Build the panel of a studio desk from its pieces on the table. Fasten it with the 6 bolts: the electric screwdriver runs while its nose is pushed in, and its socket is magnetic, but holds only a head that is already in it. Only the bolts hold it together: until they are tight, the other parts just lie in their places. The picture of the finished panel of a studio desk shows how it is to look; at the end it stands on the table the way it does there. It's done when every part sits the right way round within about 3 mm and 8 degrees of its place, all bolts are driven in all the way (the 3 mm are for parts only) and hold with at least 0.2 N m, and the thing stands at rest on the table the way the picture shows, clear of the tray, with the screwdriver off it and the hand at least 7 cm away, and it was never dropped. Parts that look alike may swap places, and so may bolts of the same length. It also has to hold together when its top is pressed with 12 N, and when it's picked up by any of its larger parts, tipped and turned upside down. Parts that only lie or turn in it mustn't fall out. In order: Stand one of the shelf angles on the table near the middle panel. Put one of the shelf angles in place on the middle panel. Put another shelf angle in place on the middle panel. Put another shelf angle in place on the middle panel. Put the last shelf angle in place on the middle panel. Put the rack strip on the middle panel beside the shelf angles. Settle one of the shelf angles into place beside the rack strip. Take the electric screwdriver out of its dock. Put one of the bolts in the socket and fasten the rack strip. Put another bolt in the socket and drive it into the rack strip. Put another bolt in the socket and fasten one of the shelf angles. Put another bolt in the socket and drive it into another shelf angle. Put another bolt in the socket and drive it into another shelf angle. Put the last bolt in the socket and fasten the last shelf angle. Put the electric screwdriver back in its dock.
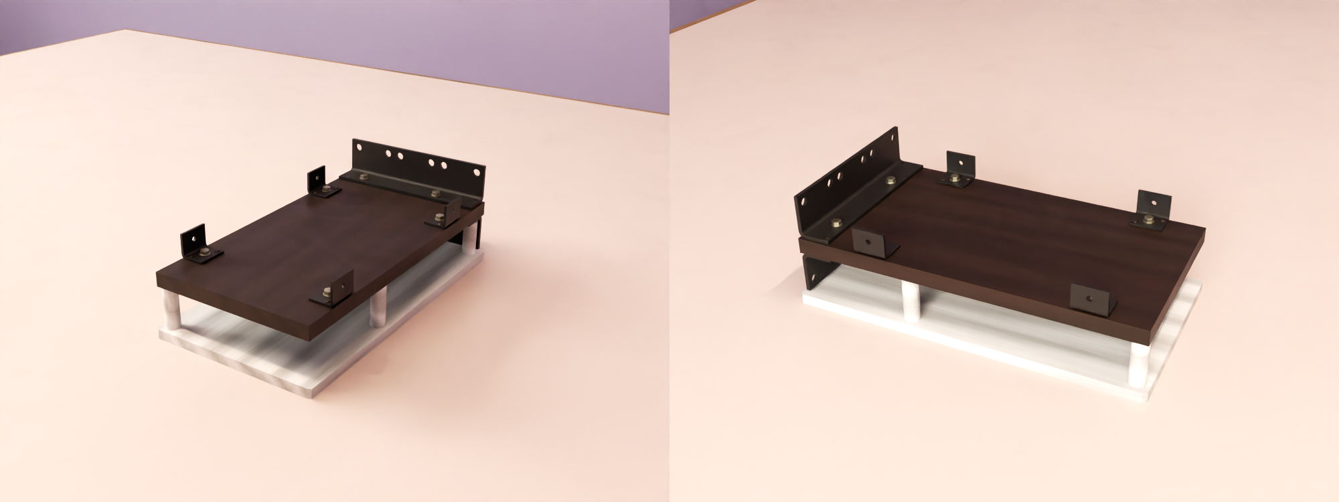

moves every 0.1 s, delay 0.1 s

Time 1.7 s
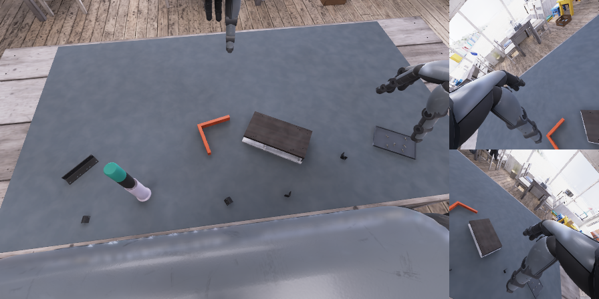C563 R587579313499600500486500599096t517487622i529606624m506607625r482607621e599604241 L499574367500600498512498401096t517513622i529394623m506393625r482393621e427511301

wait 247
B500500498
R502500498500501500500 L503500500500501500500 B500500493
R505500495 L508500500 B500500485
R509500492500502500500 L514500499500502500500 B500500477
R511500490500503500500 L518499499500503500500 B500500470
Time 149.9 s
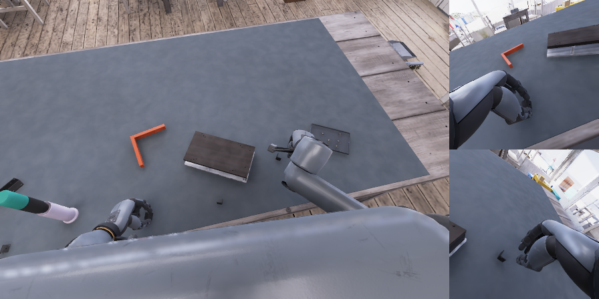C563 R556656329498600501536500593010t517534624i525560624m506560624r487540567e604599235 L438663277527596502526495404007t517471624i525438625m506456567r487459559e418582172

L503498499499500517500r500499499
L503499500499500518500r500499499
L503500500499500518500
L504500500499500517500e524509501
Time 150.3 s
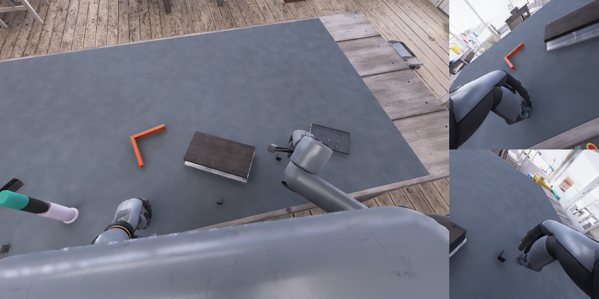C563 R556656329498600501536500593010t517534624i525560624m506560624r487540567e604599235 L438662277501600500527500404007t517471624i525438625m506455565r487458558e433587170

L504500500499500517500
L503500501499500518500
L503501501499500518500
L503502501499500517500
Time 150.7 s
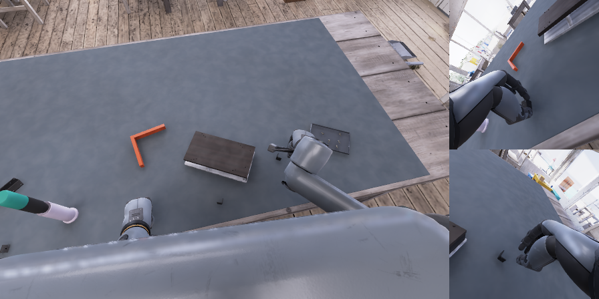C563 R556655329498600501536500593010t517534624i525560624m506560624r487540567e604599235 L439662277474597499526506404007t517471624i525438625m506455565r487458558e441591172

L503502501499501517500
L503502500499500517500
L503502500499500517500
L503503500499500517500i499508498
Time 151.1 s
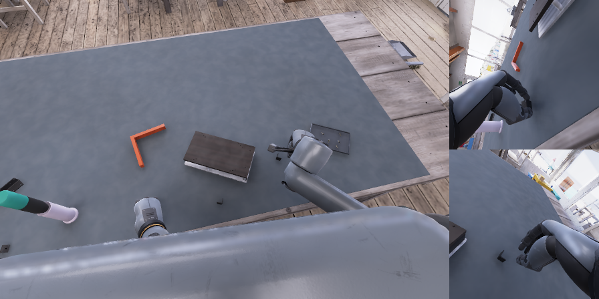C563 R556655329498600501536500593010t517534624i525560624m506560624r487540567e604599235 L440662277450587498524511403007t517471624i525438625m506455565r487458558e446595175

L504503500499500517500e496513514
L503503500499500517500e490515516
L501502501499500514500t502493498
L501501500499500508500
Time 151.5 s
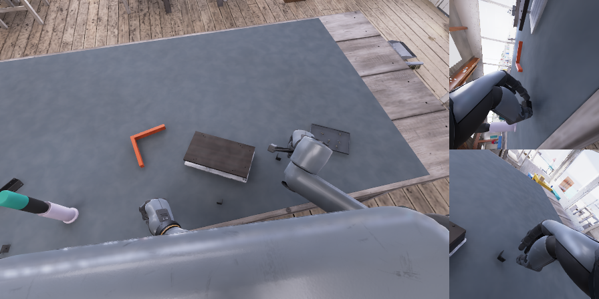C563 R556656329498600501536500593010t517534624i525560624m506560624r487540567e604599235 L441663277431573497520515403007t517471624i525439625m506455565r487458558e444599180

L501500500
hold
hold
Lt502494499i499506498
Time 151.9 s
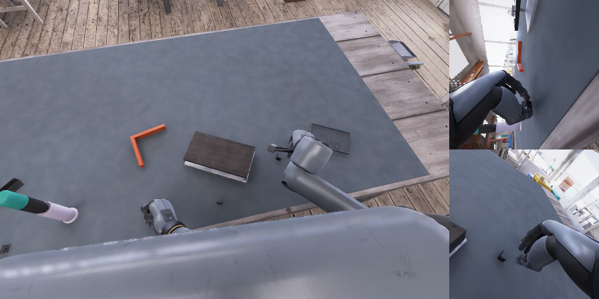C563 R556656329498600501536500593010t517534624i525560624m506560624r487540567e604599235 L442663277426567496519516403008t517471623i525439625m506455565r487458558e445601182

Lt501497499i500503499
Lt500501500i500499500
Li500499500
Lt500502500i500498500
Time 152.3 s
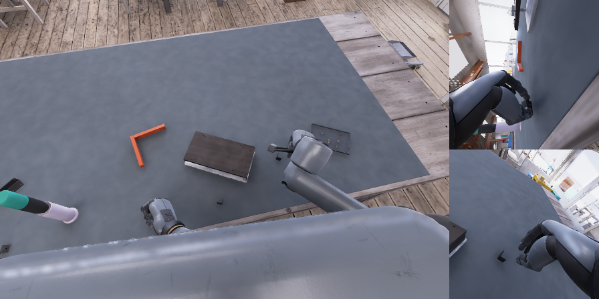C563 R556656329498600501536500593010t517534624i525560624m506560624r487540567e604599235 L442663277426568496519516403009t517472624i525437625m506455565r487458558e445601182

Lt500502500i500498500
Lt500504500i500495500
Lt500507500i501491500m500501504r500501504
Lt500505500m500501507r500502506
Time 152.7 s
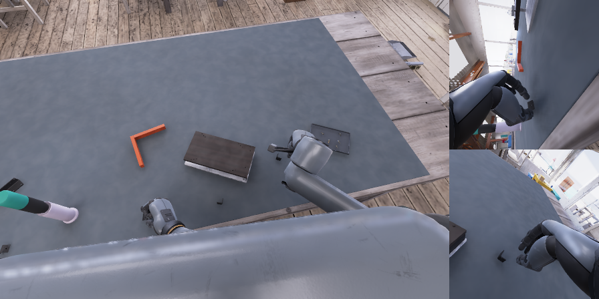C563 R556655329498600501536500593010t517534624i525560624m506560624r487540567e604599235 L442663277426568496519516403014t517475624i525434625m506455565r487458558e445601182

Lm500501507r500502506
Li500499500m500500505r500501505
Lm500500503
hold
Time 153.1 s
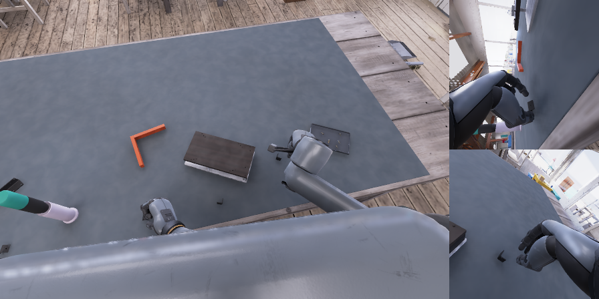C563 R556655329498600501536500593010t517534624i525560624m506560624r487540567e604599235 L442663277426568496519516403021t517479624i526428625m506456573r487460565e445601182

Lr500500501
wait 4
L500497500
L499488499
L499480499
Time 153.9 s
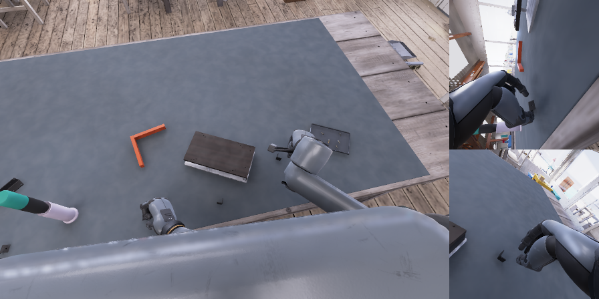C563 R556656329498600501536500593010t517534624i525560624m506560624r487540567e604599235 L442660277427568496519516403021t517480624i526428625m506456575r487460566e445600181

L500478500
L500483500
L500491500
hold
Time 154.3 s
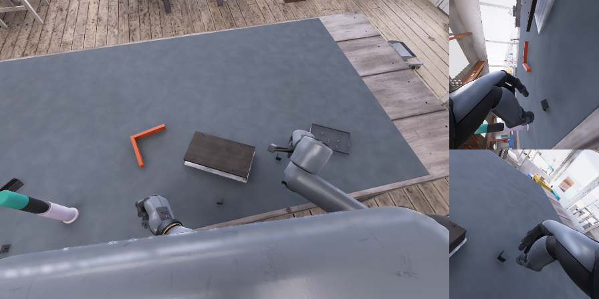C563 R556656329498600501536500593010t517534624i525560624m506560624r487540567e604599235 L441653277427568496519516403021t517480624i526428625m506456575r487460566e445598179

hold
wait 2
Lt500504501i500495501m500500505
Lt500514502i501484502m500494523
Lt500525500i502475500m500471543
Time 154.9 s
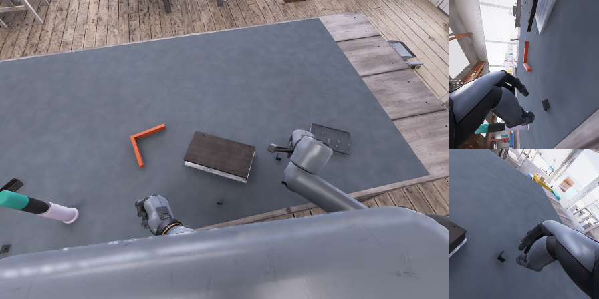C563 R556655329498600501536500593010t517534624i525560624m506560624r487540567e604599235 L442653277426568496519516403029t517485625i526421627m506456583r487460566e445598179

Lt500527498i502476498m500448542
Lt500520496i502482496m500445525
Lm500463506
Lm500483500
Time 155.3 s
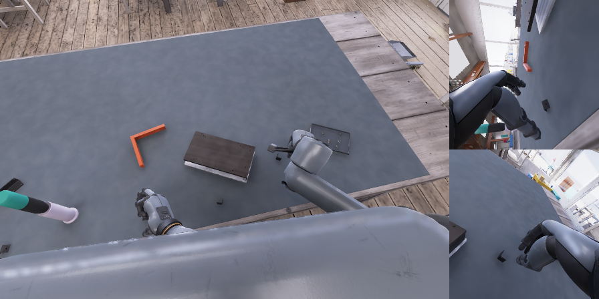C563 R556655329498600501536500593010t517534624i525560624m506560624r487540567e604599235 L442653277426568496519516403096t517511622i529397625m506399625r487460566e445598179

hold
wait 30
Lt500495502i500499500m500501500
L500498500t500486502i500505500m500507500
L500496500t500482502i499510500m500512500
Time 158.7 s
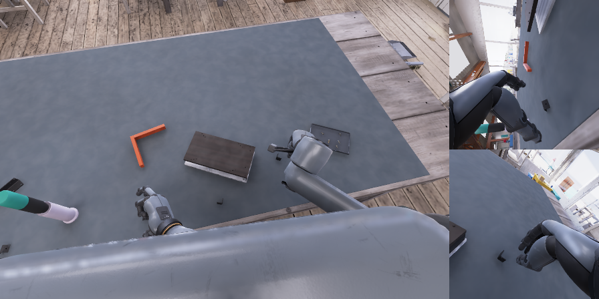C563 R556655329498600501536500593010t517534624i525560624m506560624r487540567e604599235 L442653277426568496519516403096t517511622i529397625m506394625r487460566e445598179

Li499512500m500512500
Lt500489500i499511500m500512500
Lt500488500i499512500m500512500
Lt500486500i499511500m500512500
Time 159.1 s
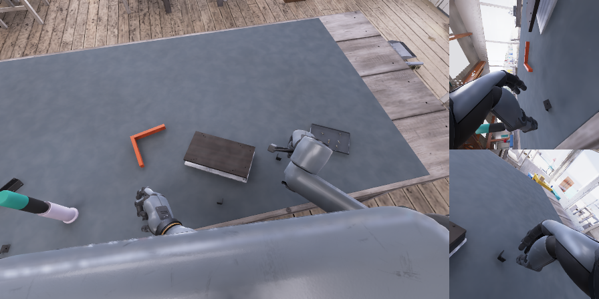C563 R556655329498600501536500593010t517534624i525560624m506560624r487540567e604599235 L442652277426568496519516403069t517494624i527410625m506407625r487460566e445598178

Lt500488500i499511500m500512500
Lt500491500i499512500m500512500
L498499500502496497500t500491500i499512500m500512500e499501501
L494499499506489492500t500491500i499513500m500512500e499502503
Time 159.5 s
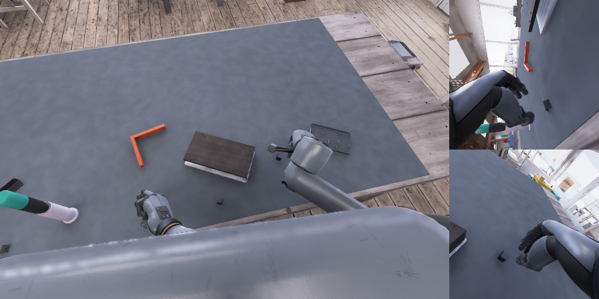C563 R556656329498600501536500593010t517534624i525560624m506560624r487540567e604599235 L441652277427568496520516403036t517478624i526427625m506425625r487460566e445598179

L491499497511480486500t500490500m500513500e499503504
L490498495515472480500t500496500i499507500m500506500e499504505
L490498494518465477500t500496500m500506500e499505506
L492498492519460476500t500496499i500504499m500502499e499506507
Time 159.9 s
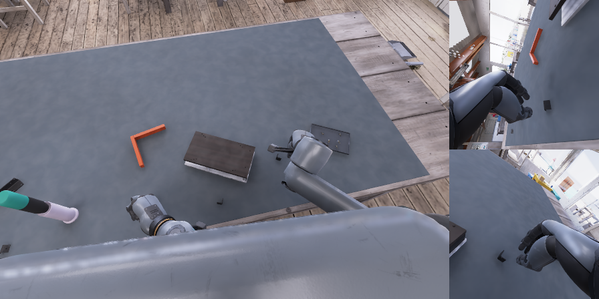C563 R556656329498600501536500593010t517534624i525560624m506560624r487540567e604599235 L438653274449585489556523420015t517469624i525438625m506437625r487460566e444599180

L496498491518458476500t501492498i500504499m500504499r500500497e499507507
L500498491516459478500t500499500i500500499m500501500r500499500e500507507
L502498491513462482500i500499500r500500501e500506507
L503497492510468486500e499505507
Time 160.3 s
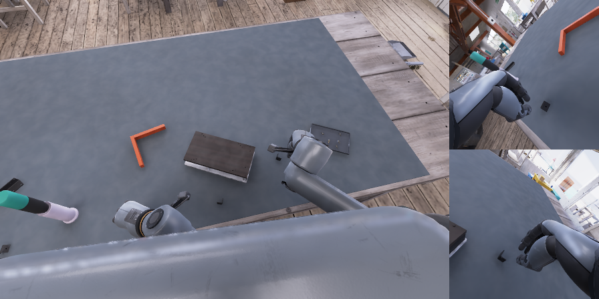C563 R556656329498600501536500593010t517534624i525560624m506560624r487540567e604599235 L438653271484598492593513467006t517464623i525442624m506440624r487460565e444601182

L504497494506476490500e500504505
L503498496503486494500e500503504
L501499499501494497500
hold
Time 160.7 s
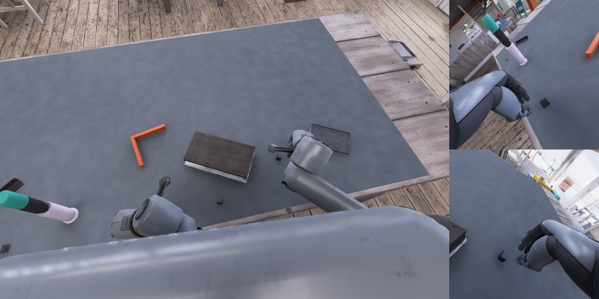C563 R556656329498600501536500593010t517534624i525560624m506560624r487540567e604599235 L441652268502600501600498504010t517466624i525440624m506440625r487460567e444603184

L500500500
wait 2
L500501500
L500507500
L499512500
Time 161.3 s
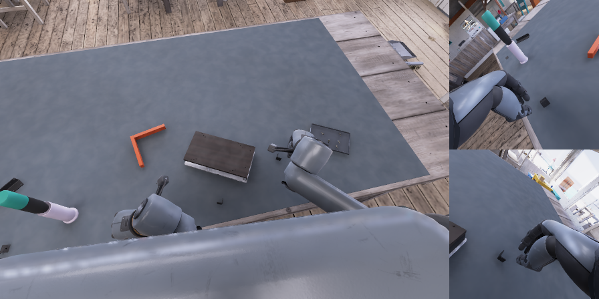C563 R556655329498600501536500593010t517534624i525560624m506560624r487540567e604599235 L441653268503600501600497505010t517466624i525440624m506440625r487460567e444603184

L499509500
hold
hold
L500500500
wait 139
Li500499501
Lt500507501i501491502m500504497
Lt500520502i502479503m500515482
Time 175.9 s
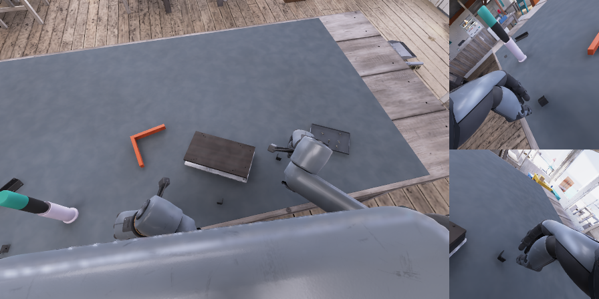C563 R556655329498600501536500593010t517534624i525560624m506560624r487540567e604599235 L441655268503600501600497505010t517466624i525439625m506440625r487460567e444603184

Lt500533501i503467501m500518464
Lt500536498i503467498m500511460
Lt500527496m500501470
Lt500515497i501488497
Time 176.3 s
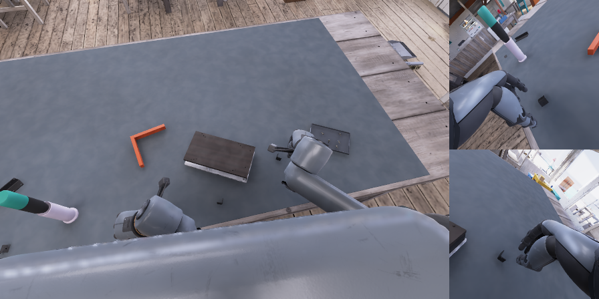C563 R556655329498600501536500593010t517534624i525560624m506560624r487540567e604599235 L441655268503600501600497505055t517502625i528402626m506458584r487460567e444603184

Lt500507498
hold
hold
hold
hold
